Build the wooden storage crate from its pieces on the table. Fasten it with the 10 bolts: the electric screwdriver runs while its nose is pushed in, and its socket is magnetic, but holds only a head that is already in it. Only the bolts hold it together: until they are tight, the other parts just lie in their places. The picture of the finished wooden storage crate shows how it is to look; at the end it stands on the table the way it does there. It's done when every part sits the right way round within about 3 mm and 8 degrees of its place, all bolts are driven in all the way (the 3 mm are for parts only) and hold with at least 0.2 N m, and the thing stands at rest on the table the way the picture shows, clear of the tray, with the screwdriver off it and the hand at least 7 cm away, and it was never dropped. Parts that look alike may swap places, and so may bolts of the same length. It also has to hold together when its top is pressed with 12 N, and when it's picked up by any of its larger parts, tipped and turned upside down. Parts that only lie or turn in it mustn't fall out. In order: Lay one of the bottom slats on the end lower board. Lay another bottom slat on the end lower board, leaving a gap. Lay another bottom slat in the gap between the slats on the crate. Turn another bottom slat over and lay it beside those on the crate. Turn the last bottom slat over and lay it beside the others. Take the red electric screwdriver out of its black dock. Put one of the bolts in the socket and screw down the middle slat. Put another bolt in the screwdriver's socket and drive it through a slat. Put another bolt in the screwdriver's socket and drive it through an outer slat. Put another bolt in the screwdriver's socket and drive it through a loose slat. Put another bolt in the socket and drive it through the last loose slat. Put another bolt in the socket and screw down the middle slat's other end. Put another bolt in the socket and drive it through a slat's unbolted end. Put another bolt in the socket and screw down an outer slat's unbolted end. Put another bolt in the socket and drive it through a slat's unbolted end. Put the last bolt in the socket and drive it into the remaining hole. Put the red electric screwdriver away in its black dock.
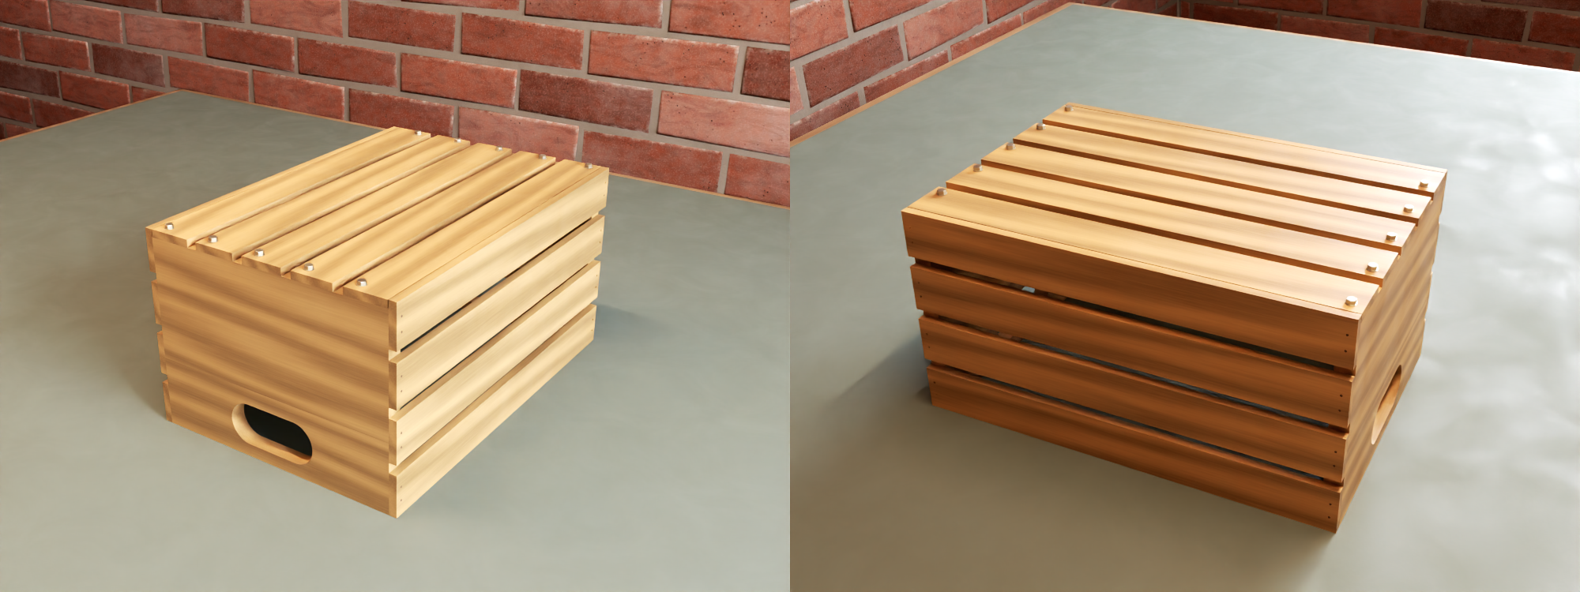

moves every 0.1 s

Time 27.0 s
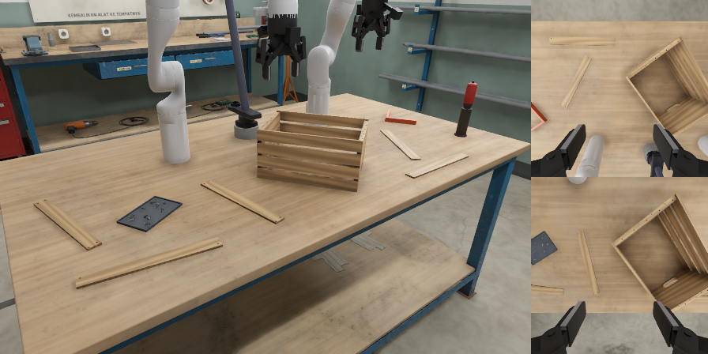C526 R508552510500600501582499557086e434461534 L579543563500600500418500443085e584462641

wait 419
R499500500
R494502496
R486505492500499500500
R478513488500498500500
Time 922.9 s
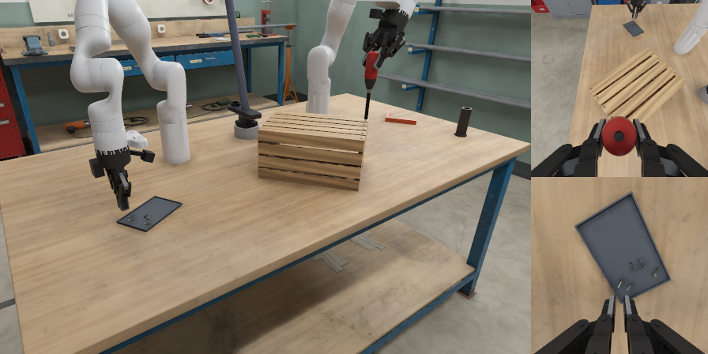C526 R407621463502600500559499419011e393477505 L576549543455584469444500583037e585462639

L501505500
hold
hold
hold
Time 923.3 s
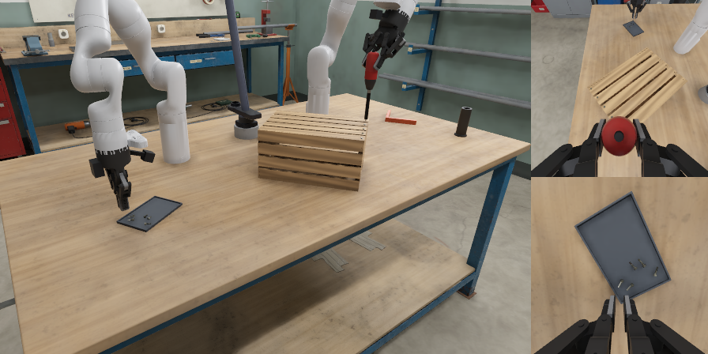C526 R407621463502600500559499419011e393477505 L576550543454583469444500583037e585462638

hold
hold
L500504501e497500498
L500505501
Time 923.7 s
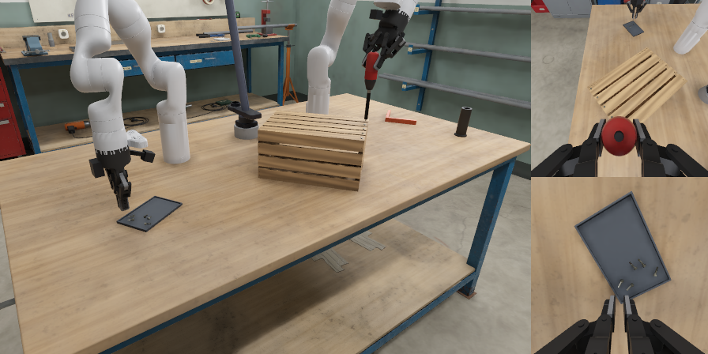C526 R407621463502600500559499419011e393477505 L576550543454583469444500583037e585462638

L500506500
hold
L501505500
hold
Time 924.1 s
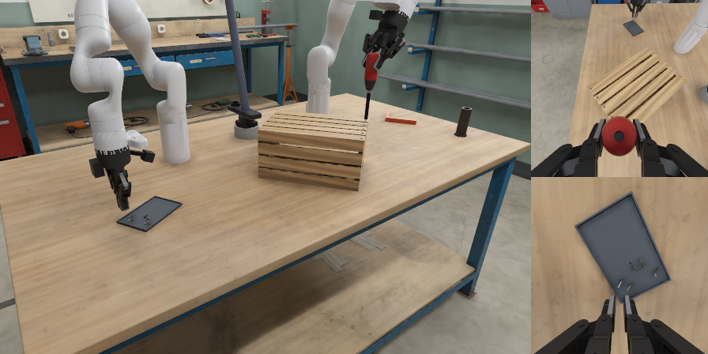C526 R407621463502600500559499419011e393477505 L576550543454584469444500583037e584462638

L501506501
hold
hold
hold
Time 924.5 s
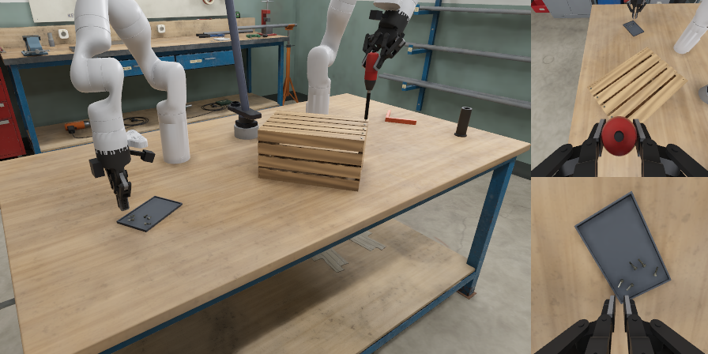C526 R407621463502600500559499419011e393477505 L576550543454583469444500583037e584462638

hold
hold
hold
hold
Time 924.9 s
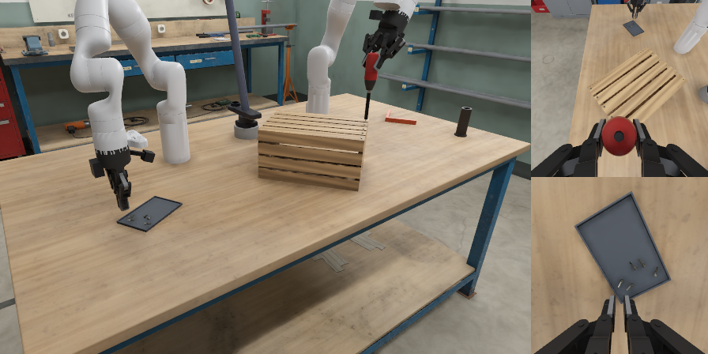C526 R407621463502600500559499419011e393477505 L576550543454583469444500583037e584462638

hold
hold
hold
hold
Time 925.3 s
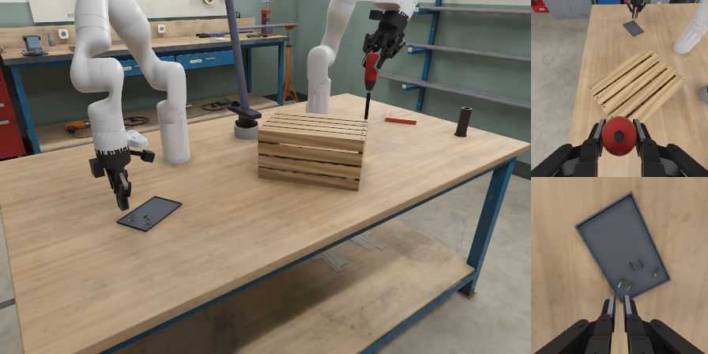C526 R407621463502600500559499419011e393477505 L576550543454583469444500583037e584462638

hold
hold
hold
L500507500
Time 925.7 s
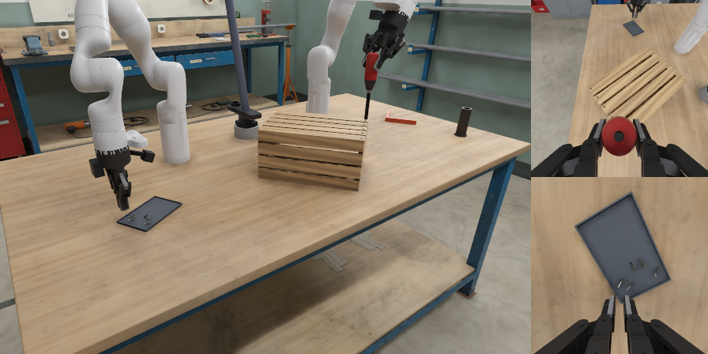C526 R407621463502600500559499419011e393477505 L576550543454583469444500583037e584462638

hold
hold
hold
hold
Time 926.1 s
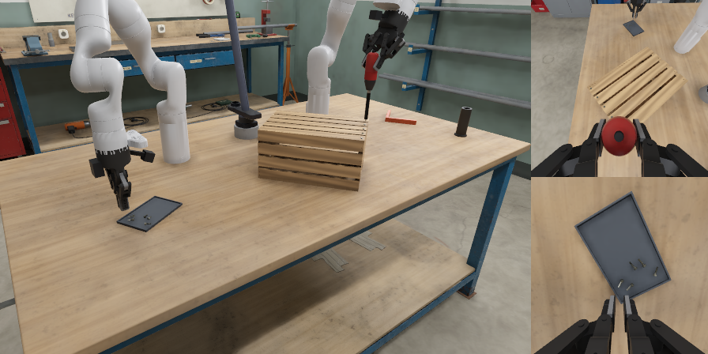C526 R407621463502600500559499419011e393477505 L576550543455584469444500583037e584462638

hold
hold
hold
hold
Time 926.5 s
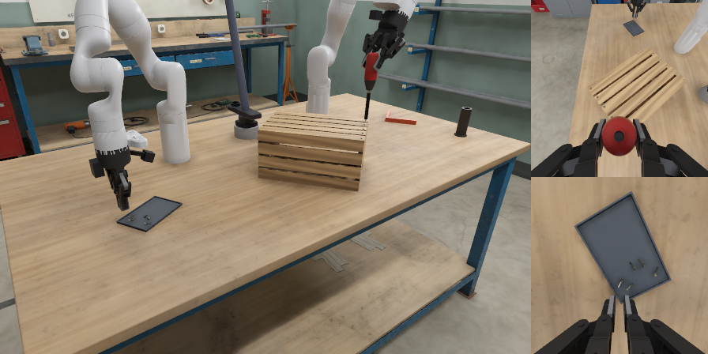C526 R407621463502600500559499419011e393477505 L576550543455584469444500583037e584462638

hold
hold
hold
hold
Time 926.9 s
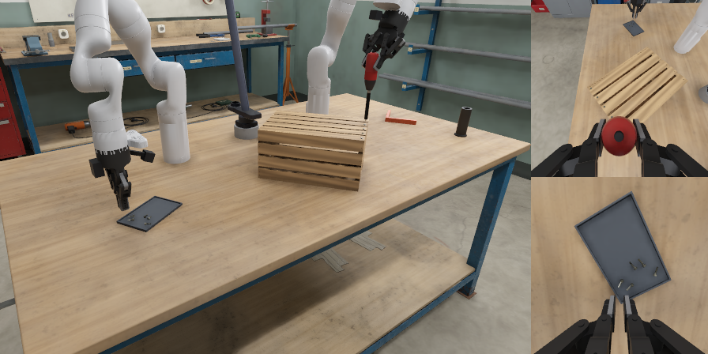C526 R407621463502600500559499419011e393477505 L576550543455584469444500583037e584462638

hold
hold
hold
hold
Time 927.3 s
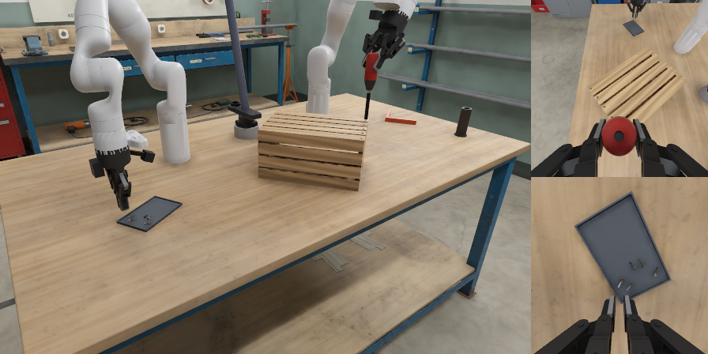C526 R407621463502600500559499419011e393477505 L576550543455584469444500583037e584462638

hold
hold
hold
hold
